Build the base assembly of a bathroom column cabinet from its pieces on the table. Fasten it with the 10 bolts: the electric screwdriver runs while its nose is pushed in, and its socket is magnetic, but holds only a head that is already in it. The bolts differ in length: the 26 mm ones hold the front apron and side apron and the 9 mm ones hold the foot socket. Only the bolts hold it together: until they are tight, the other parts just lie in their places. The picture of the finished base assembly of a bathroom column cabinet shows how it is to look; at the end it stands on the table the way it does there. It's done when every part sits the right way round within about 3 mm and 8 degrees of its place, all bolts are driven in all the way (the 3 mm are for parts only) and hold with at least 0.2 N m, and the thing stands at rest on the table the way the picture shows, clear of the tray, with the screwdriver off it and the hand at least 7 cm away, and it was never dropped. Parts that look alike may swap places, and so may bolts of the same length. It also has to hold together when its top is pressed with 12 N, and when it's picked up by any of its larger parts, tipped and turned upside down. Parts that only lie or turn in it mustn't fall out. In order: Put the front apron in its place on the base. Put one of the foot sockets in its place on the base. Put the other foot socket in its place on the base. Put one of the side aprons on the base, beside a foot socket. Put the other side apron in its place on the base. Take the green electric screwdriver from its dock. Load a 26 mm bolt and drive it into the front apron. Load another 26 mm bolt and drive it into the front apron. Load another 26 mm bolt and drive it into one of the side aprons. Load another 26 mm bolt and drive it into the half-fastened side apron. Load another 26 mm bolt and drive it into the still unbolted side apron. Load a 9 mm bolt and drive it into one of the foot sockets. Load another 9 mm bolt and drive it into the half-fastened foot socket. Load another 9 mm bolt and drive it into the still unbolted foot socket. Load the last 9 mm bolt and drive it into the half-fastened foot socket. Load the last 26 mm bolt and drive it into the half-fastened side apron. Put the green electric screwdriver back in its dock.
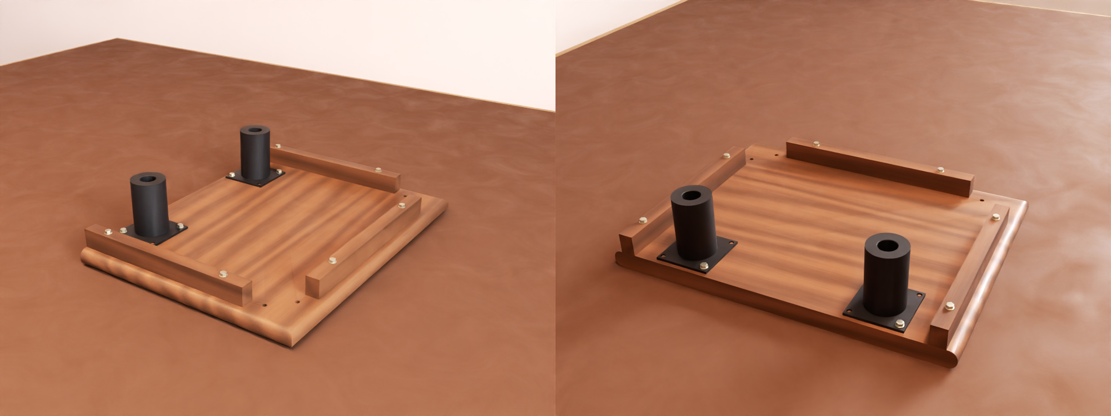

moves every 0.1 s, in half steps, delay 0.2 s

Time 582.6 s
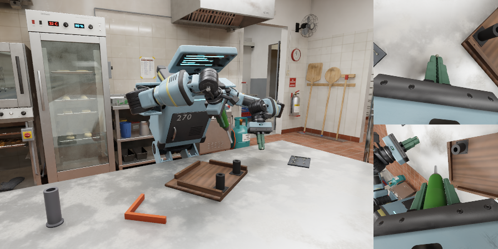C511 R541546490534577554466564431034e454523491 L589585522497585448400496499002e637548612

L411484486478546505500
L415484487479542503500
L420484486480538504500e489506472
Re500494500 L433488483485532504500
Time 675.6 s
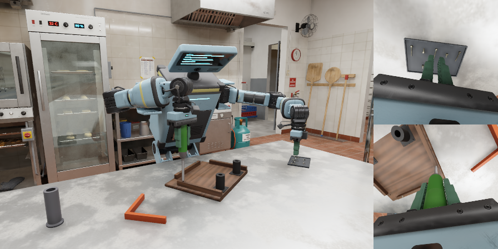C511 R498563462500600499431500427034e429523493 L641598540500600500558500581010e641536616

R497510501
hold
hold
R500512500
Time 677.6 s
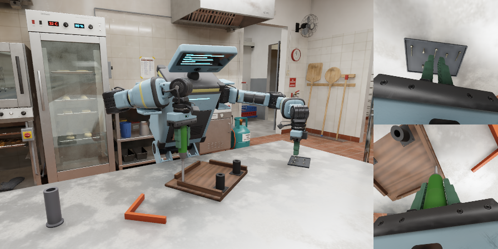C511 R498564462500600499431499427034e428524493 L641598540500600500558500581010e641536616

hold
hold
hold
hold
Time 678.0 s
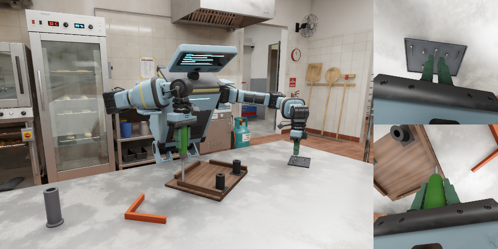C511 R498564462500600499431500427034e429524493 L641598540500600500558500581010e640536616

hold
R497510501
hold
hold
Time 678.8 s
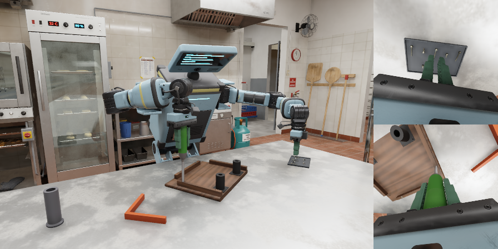C511 R498564462500600499432500427034e428524493 L641598540500600500558500581010e640536616

hold
hold
hold
hold
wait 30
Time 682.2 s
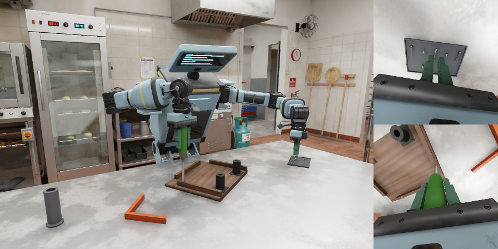C511 R498564462500600499431499427034e428524493 L641598540500600500558500581010e640536616

hold
hold
hold
hold
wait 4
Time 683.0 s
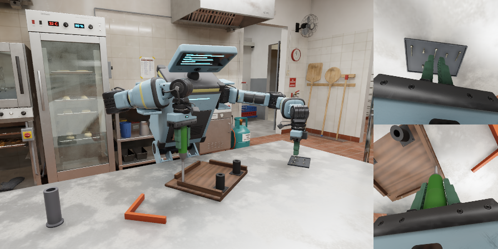C511 R498564462500600499431499427034e428524493 L641598540500600500558500581010e640536616

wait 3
L501504498
L501508498
L499516497500502500500
L499522497
L499522497500502500500
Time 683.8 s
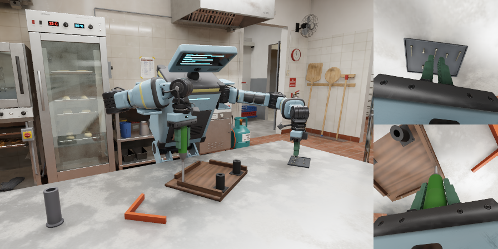C511 R498564462500600499431499427034e428524493 L641599539500600500558500581010e640536616

L499520497502502501500
L501516498500502500500
L501510498
L500504500500500500500
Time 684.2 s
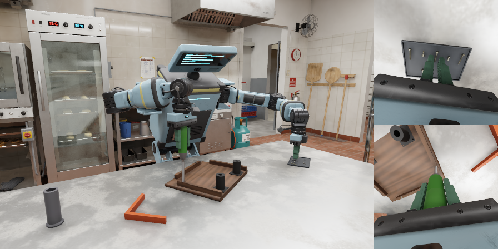C511 R498564462500600499431499427034e428524493 L641603539500600500559500580010e640538615

hold
hold
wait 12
L500504500
L500506500
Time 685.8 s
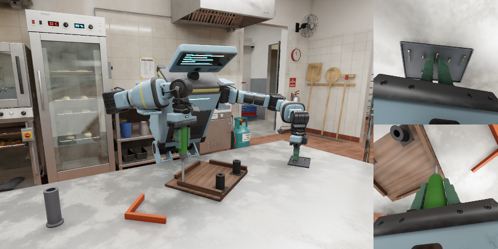C511 R498564462500600499431499427034e428524493 L641605539500600500560500580010e640539615

L500506500
L500506500
L500506500
L500506500
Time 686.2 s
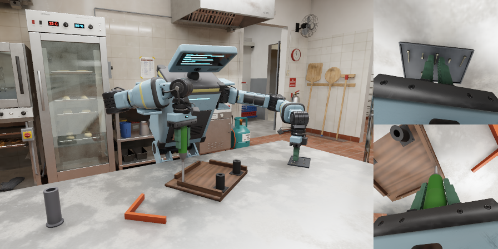C511 R498564462500600499431499427034e428524493 L641606539500600500560500580010e640539615

L500506500
L500506500
R500512500 L500500500
hold
hold
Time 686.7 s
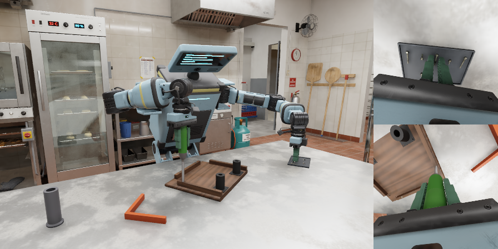C511 R498564462500600499431499427034e428524493 L641607539500600500560500580010e640540615

hold
hold
hold
L501500498500500500497
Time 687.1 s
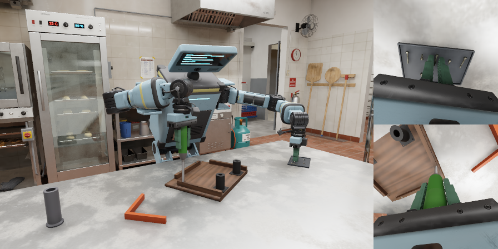C511 R498564462500600499431499427034e429524493 L641607539500600500560500580010e640540615

L501500498500500500506
L499500497500500500497
L498500499500500500497
hold
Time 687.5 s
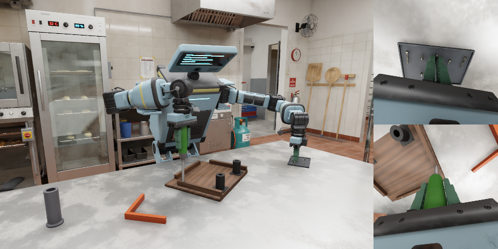C511 R498564462500600499431499427034e429524493 L641607539500600500560500580006e640540615

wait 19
R497508501
R497506501502496501500 L501494498
R500484500502494501500 L501484498
R501444498 L498472499
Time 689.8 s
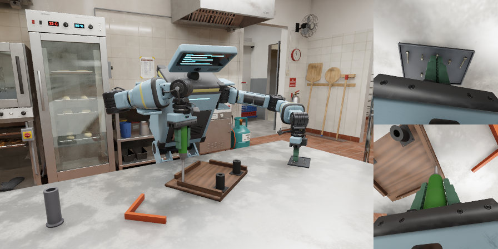C511 R498564462500600499431500427034e429524493 L641606539500600500560500580002e640540615

R503424499 L493464501501496503500
R506442505 L484456501503492508500
R514470513502502496500 L470456497506484514500
R526480524504506491500 L456462494510476520500
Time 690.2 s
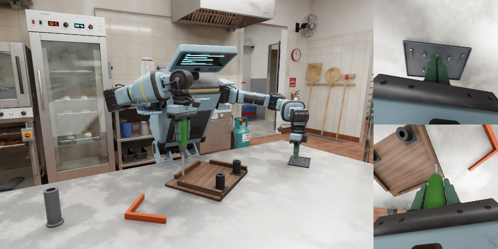C511 R498555462500600500433500425034e431520493 L640601539499600501559500581002e640538616

R541480538506510487500 L445470493512470526500
R556480554510512485500e514494498 L439474493513464529500
R569482563511512481500 L437478492514460531500
R577484566512514479500 L435478488511460532500
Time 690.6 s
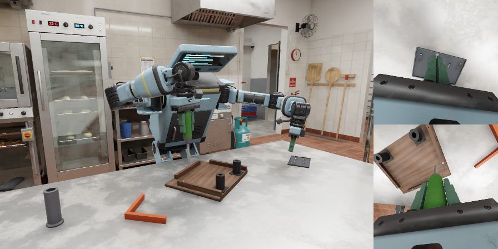C511 R504549467506600503430506429034e433519492 L631592538484599505544502590002e639537612

R578490569513514478500 L430480488507462535500
R578488569513514478500e521508497 L430476488503462535500
R575490570513516478500 L432476489503460535500
R577492571513516478500 L431476486500460536500
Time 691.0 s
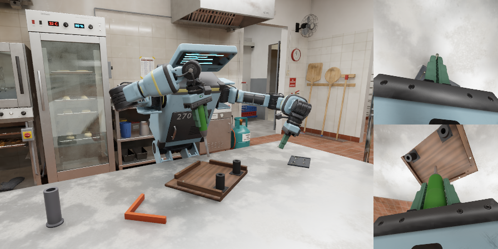C511 R520546481521597510426523437034e438520492 L617587535459591505515502599002e638538610

R576492568513514478500e529512496 L430478484497462534500e508514529
R577488566513514478500 L435478482497468530500
R574488567513514478500 L443480484497474525500
R574488567513514478500 L453484486497480519500
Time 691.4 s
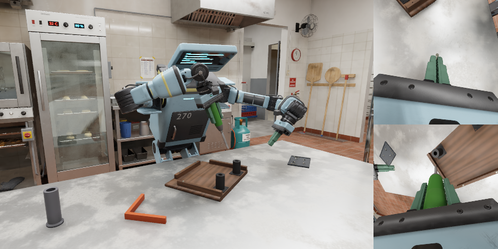C511 R536545496538591516424540449034e443522491 L602582532438578490485501599002e639541615

R571496564512514479500e536510500 L464492491499488511500
R569498558511512483500 L476498495
R559502549509510487500 L487500498
R546508534505508489500
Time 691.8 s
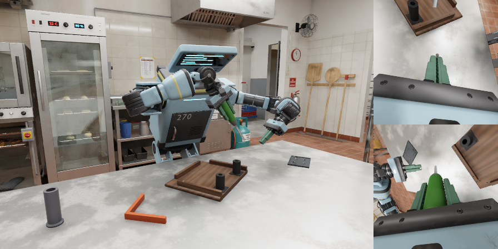C511 R552543511554582519427557462034e451525491 L591579529430569479470499595002e640544618

R531512519504504493500
R517510511
R507508504
L500500500
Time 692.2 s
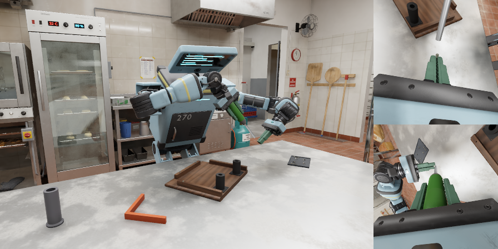C511 R563545519561577520430564469034e458527491 L590579529430568479470499595002e640544617

hold
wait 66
L498498499
hold
L495496496
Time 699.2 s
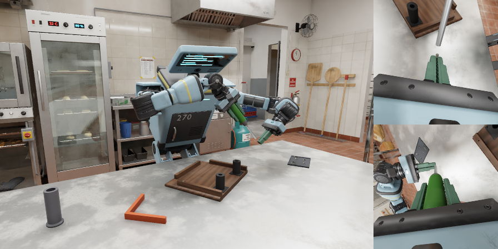C511 R564546520561577520430564469034e459528491 L590579529430568479470499595002e640544617

L494494495
L493492496
L493492496
R500498500 L495492496
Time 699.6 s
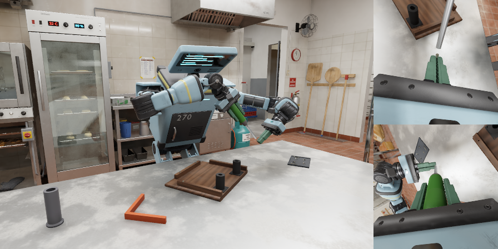C511 R564546520561577520430564469034e459528491 L589578528430568479470499595002e639544616

L497494496
hold
hold
hold
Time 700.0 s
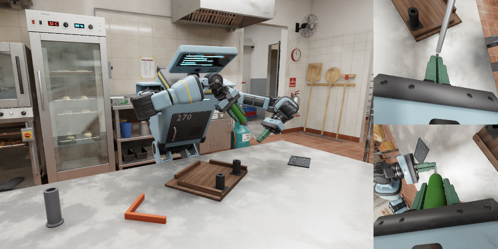C511 R564546519561577520430564469034e459528491 L588577527430568479470499595002e639543615

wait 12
L498498499
L496498500
L494496499
L496496498e500492500
L496494498
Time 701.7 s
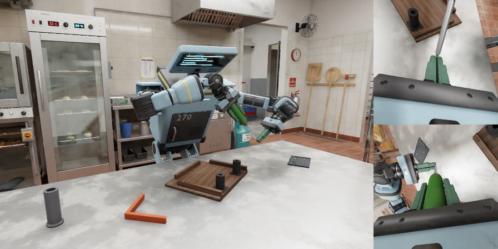C511 R564546519561577520430564469034e459528491 L587576527430568479470499595002e639543615

L496494500
L496494500
L494492499
L492492498499500502500
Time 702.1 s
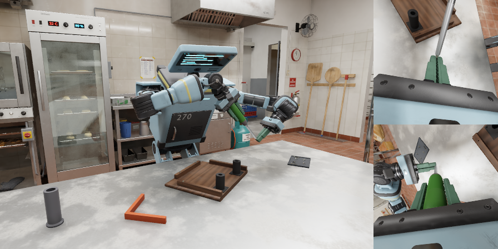C511 R564546519561577520430564469034e459527491 L587576527430569479470499595002e639542615

L492490498
L492490498
L490490497
L490490497
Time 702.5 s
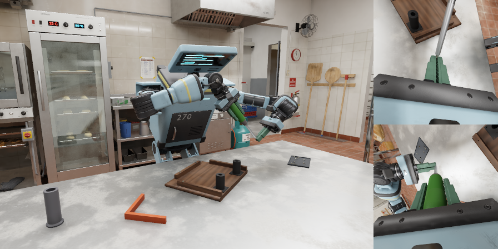C511 R564545519561577520430564469034e459527491 L586575527431569479470499595002e639542615

L492490498
L492490498
L490490497
L488490497
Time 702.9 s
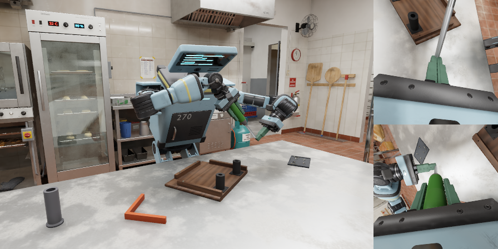C511 R563545519561577520430564469034e459527491 L586574527431569479470499595000e639542614

R500498500 L500500500499500502500
hold
hold
hold
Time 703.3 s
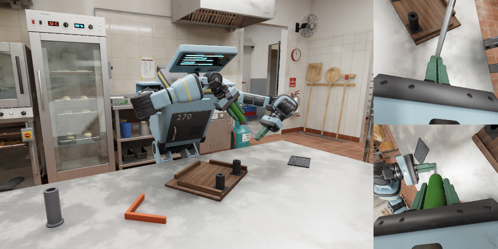C511 R563545519561577520430564469034e459527491 L585574527431569479470499595000e639542614

hold
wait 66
L497500501499500502510
hold
L498498499
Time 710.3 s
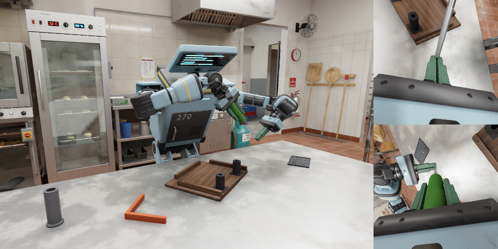C511 R563545519561577520430564469034e459527491 L586574527430569479470499595002e639542614

L498498499
hold
hold
L504498502
L509494504
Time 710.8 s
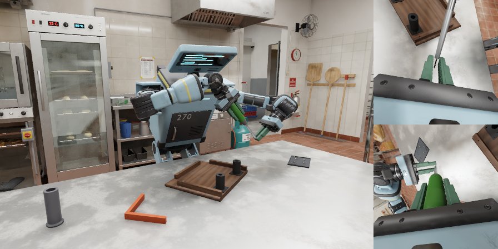C511 R564545519561577520430564469034e459527491 L585574527430568478470499595012e639542614

L518492504499502497500
R499498497 L527490504500504496500
R495498491499502502500 L536492504500508491503
R489500477497502505500 L545502504502516483500
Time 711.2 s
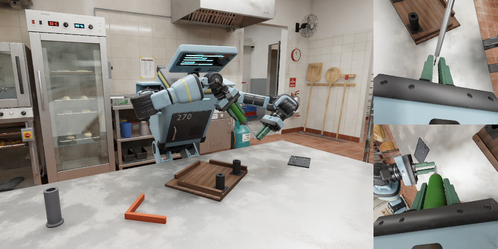C511 R564545519561577520430564469034e459527491 L587573527430569479470499595012e639541615

R482502460497504510500 L554512504503524475497
R470502439498506517500 L560524505504532469500
R460500423497508521500 L567532504504536464500
R454498411496510522500 L570536503501538462500
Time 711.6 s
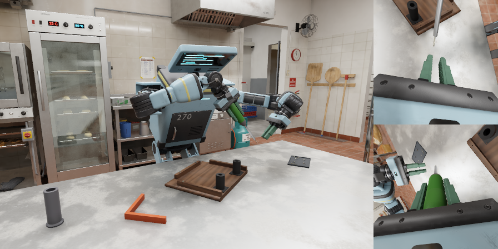C511 R561546514558580518426560469034e458526491 L597573528437577487482501598015e639539612

R451498405495510524500 L570534503499538462509
R453498406495510524500e493470501 L571536501497536461497e495482482
R454496407495510524500 L570534498492536461500
R454498407495510524500 L571532497490536462500
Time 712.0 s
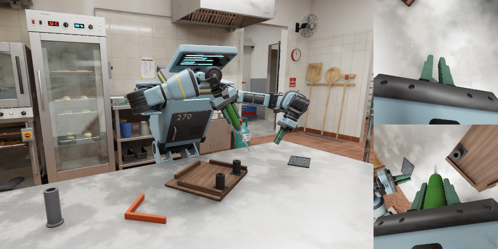C511 R552546496544589512415546473034e455522491 L612581529458591502510502600014e637536605

R456498407495510524500 L567532495490536466500
R454500408495510524500 L558536495490530471500
R454502408494510526500 L545538495492524476500
R456502407492510525500 L530536499494516484500
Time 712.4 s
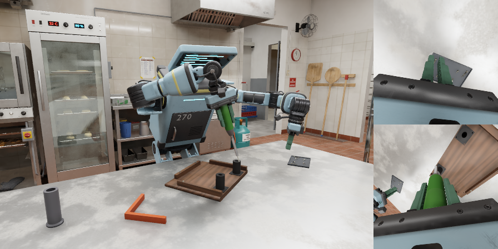C511 R542546475528596507407529478034e456517492 L627588528486599504537502593009e637534603

R459502411493510523500 L516534499497508492500
R463506422495508520500e543480512 L507526499
R471512437497506516500 L501518498499500497500e498502499
R479516456497504512500
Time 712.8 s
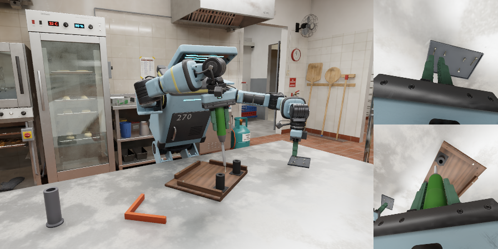C511 R532547455510599502402510485034e463513493 L634596528498600501549500587009e637537604

R490516475496502507500
R495526488 L498508504
R500512496
R500504500
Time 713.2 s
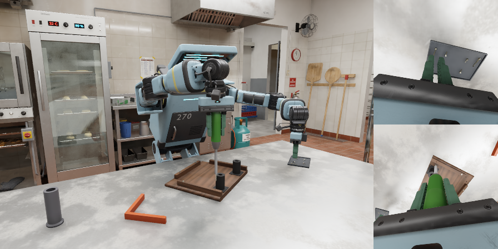C511 R527551445501600500401501488034e470511495 L634598528500600500549500587009e637537604

hold
hold
hold
hold
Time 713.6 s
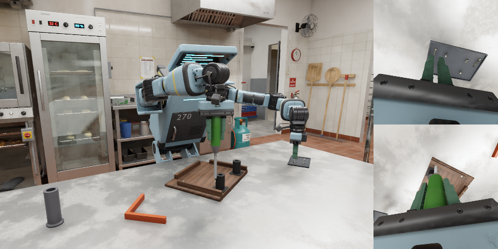C511 R527552444500600500401500488034e470512495 L634598527500600500549500587009e637537604

hold
hold
hold
hold
hold
hold
hold
hold
R500498500
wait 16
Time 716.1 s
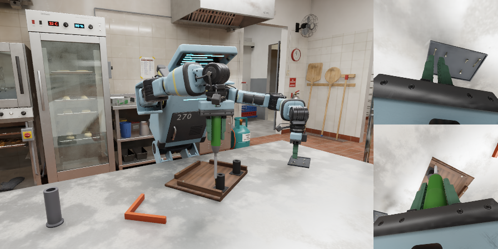C511 R527553444500600500401500488034e470512495 L634598527500600500549500587009e637537604

hold
hold
hold
hold
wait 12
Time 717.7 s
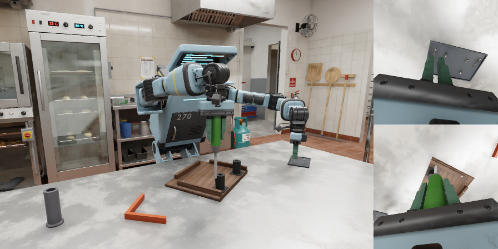C511 R527553444500600500401500488034e470512495 L634598527500600500549500587009e637537604

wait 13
R500500500
R500504500
R500508500
R500510500
R500510500
R500508500
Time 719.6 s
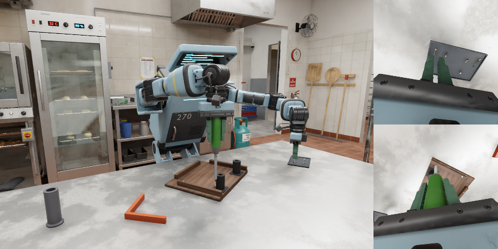C511 R527554444500600500401500488034e470513495 L634598527500600500549500587009e637537604

R500504500
R502502501
hold
R500498500
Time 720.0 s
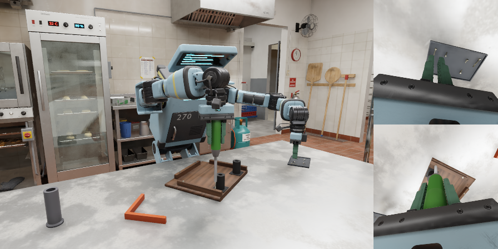C511 R527556444500600500401500488034e470514494 L634598527500600500549500587009e637537604

hold
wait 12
R500500500
R500504500
R500508500
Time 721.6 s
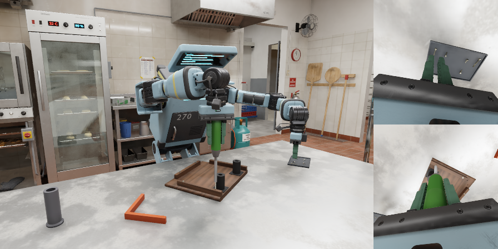C511 R527556444500600500401500488034e470514494 L634598527500600500549500587009e637537604

R500508500
R500498500
hold
R500498500
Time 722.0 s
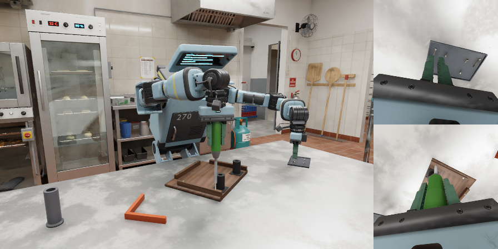C511 R527557444500600500401500488034e469515494 L634598528500600500549500587009e637537604

hold
hold
hold
hold
